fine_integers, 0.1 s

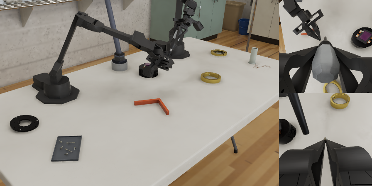R 398 -20 118, -3 67 -75, 100 4 0, 2. L 359 84 253, 3 -58 -81, -84 43 -34, 33. Camera 1310 -1138 703, -63 63 -45, 70 71 2
39754,-2041,11800,-17581,-18234,-6654,188,35904,8368,25278,13233,-24169,7993,3307

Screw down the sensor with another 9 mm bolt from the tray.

38676,-2007,12107,-17555,-18237,-6639,0,35906,8366,25281,13234,-24173,7962,2869
